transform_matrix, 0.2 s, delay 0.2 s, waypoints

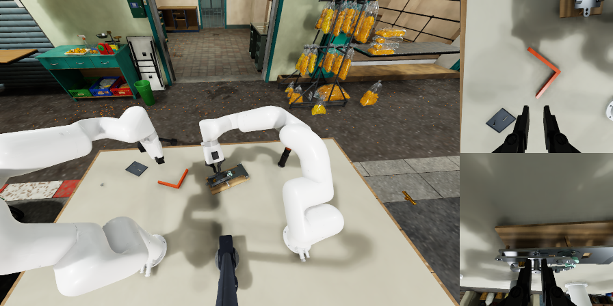R 425 30 83, -45 -13 -88, 29 -96 -1, 14. L 429 310 202, 0 0 -100, -96 -29 0, 21. Camera -83 -6 805, 65 -5 -76, -8 -100 0
right matrix: 0.842 0.291 -0.454 0.425 0.259 -0.957 -0.133 0.030 -0.473 -0.006 -0.881 0.083; gripper: 0.014
left matrix: 0.290 -0.957 0.002 0.429 -0.957 -0.290 0.001 0.310 -0.001 -0.002 -1.000 0.202; gripper: 0.021

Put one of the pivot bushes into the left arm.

right matrix: 0.846 0.294 -0.444 0.425 0.266 -0.956 -0.127 0.030 -0.461 -0.010 -0.887 0.079; gripper: 0.009
left matrix: 0.294 -0.956 -0.012 0.429 -0.956 -0.294 -0.002 0.310 -0.001 0.012 -1.000 0.202
